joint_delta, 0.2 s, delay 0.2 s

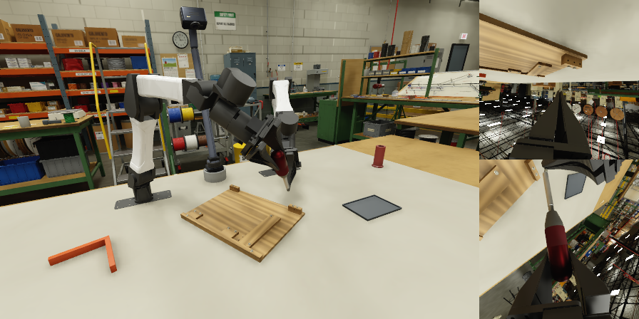R joints 33 21 76 32 72 37, 453 51 975, 46 66 -59, -26 74 62, 35. L joints 26 -20 147 -4 84 -12, 365 141 844, 70 -46 -54, 61 78 12, 1. Camera 891 -222 1161, -88 34 -33, 38 93 -5

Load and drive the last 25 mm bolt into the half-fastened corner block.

R500500500500498502490 L498505499493497499499
